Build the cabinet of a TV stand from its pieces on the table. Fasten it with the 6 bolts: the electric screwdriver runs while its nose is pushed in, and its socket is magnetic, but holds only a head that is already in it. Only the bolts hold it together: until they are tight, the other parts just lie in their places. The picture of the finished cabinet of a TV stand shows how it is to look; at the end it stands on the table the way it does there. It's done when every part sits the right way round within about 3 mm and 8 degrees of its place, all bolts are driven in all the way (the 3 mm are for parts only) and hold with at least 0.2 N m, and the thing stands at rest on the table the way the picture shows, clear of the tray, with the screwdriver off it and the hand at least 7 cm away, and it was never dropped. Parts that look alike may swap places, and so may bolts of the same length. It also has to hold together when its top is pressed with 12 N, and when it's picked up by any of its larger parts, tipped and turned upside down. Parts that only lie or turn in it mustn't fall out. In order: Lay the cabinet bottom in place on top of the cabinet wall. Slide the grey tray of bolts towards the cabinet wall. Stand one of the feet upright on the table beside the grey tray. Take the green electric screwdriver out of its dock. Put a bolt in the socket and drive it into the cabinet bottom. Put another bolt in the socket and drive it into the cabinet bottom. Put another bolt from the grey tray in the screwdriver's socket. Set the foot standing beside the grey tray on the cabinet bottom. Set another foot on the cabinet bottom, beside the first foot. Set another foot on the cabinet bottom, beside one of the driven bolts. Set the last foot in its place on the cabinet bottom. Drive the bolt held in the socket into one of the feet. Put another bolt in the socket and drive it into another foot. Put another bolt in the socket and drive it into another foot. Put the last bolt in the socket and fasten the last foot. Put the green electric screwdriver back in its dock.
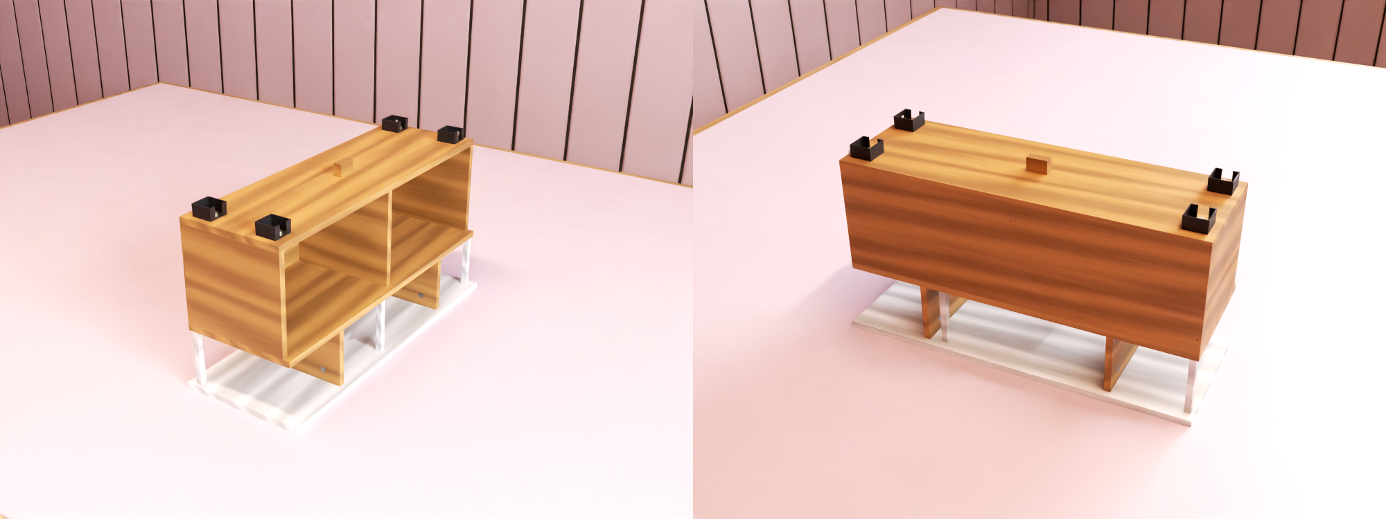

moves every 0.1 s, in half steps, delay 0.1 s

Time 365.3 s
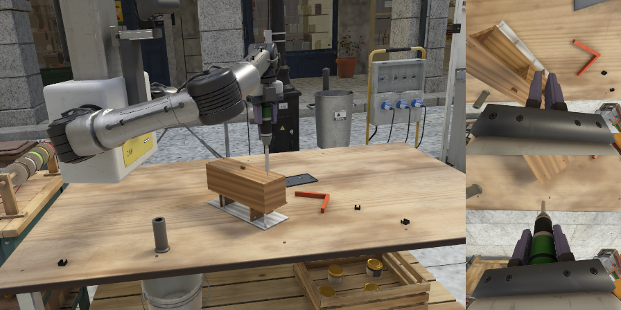C518 R519562520500600500596500529033e489530450 L523596593500600498599500486009e475559665

B522429468
B524430469
B525432470
B525435470
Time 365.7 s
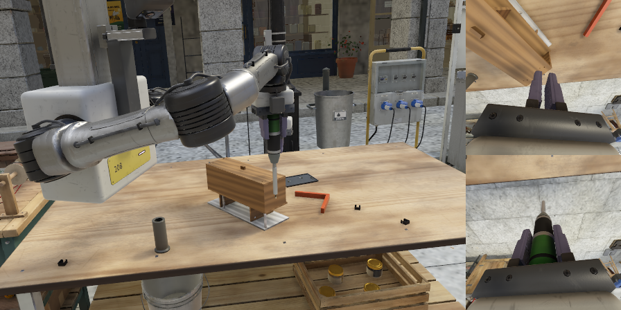C518 R521562478500600500598500520033e484530411 L531597551499600498597500477009e490559627

B526439472
B526444474
B524449476
B522455478
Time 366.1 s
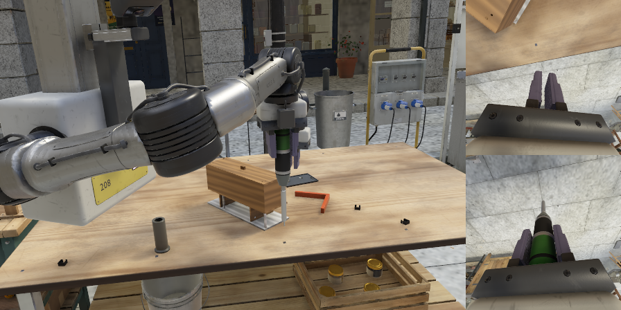C518 R522562442500600500599500512033e480530377 L539596513499600498595500470009e503559592

B520460480
B518466483
B515473487
B512480490
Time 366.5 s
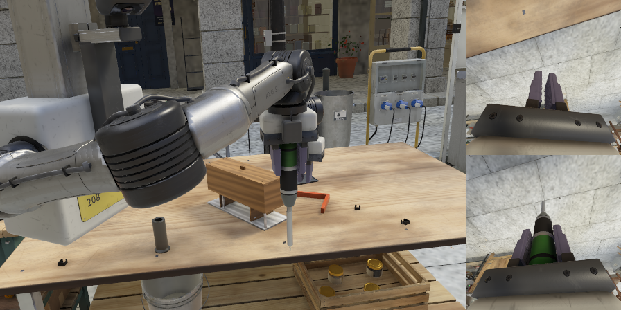C518 R522562417500600500600500507033e476530354 L542597488499600498593500464009e512559567

B508486493
B504492496
hold
hold
